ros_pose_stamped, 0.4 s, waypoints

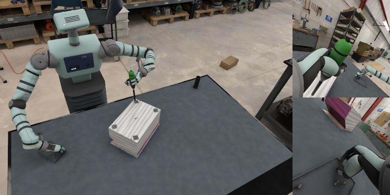R 504 -260 15, -14 17 -98, 49 87 8, 0, tips 15 34 90, 16 45 91, 5 38 52. L 407 222 356, -13 -94 -32, -98 17 -11, 0, tips 12 -35 103, 18 -39 103, 4 -37 101. Base. Camera 1314 -112 1151, -64 34 -69, 42 90 5
right_pose: {position: {x: 0.5037, y: -0.2604, z: 0.0149}, orientation: {x: -0.251, y: -0.962, z: -0.064, w: 0.090}}
right_gripper: {position: 0.0000}
right_thumb: {thumb_x: 0.0154, thumb_y: 0.0341, thumb_z: 0.0896}
right_index: {index_x: 0.0163, index_y: 0.0451, index_z: 0.0908}
right_middle: {middle_x: 0.0054, middle_y: 0.0379, middle_z: 0.0522}
left_pose: {position: {x: 0.4073, y: 0.2220, z: 0.3561}, orientation: {x: 0.498, y: -0.643, z: 0.408, w: 0.415}}
left_gripper: {position: 0.0000}
left_thumb: {thumb_x: 0.0124, thumb_y: -0.0346, thumb_z: 0.1026}
left_index: {index_x: 0.0175, index_y: -0.0393, index_z: 0.1034}
left_middle: {middle_x: 0.0039, middle_y: -0.0372, middle_z: 0.1013}
base: {forward: 0.0000, left: 0.0000, turn_left: 0.000}

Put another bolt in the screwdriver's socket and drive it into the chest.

right_pose: {position: {x: 0.5121, y: -0.2524, z: 0.0534}, orientation: {x: -0.253, y: -0.961, z: -0.065, w: 0.089}}
right_thumb: {thumb_x: 0.0153, thumb_y: 0.0378, thumb_z: 0.0873}
right_index: {index_x: 0.0173, index_y: 0.0400, index_z: 0.0887}
right_middle: {middle_x: 0.0055, middle_y: 0.0380, middle_z: 0.0521}
left_pose: {position: {x: 0.3900, y: 0.1631, z: 0.3420}, orientation: {x: 0.406, y: -0.739, z: 0.410, w: 0.347}}
left_thumb: {thumb_x: 0.0186, thumb_y: -0.0545, thumb_z: 0.0945}
left_index: {index_x: 0.0155, index_y: -0.0208, index_z: 0.0923}
left_middle: {middle_x: 0.0040, middle_y: -0.0361, middle_z: 0.1007}
base: {forward: -0.0003, left: -0.0005, turn_left: 0.000}
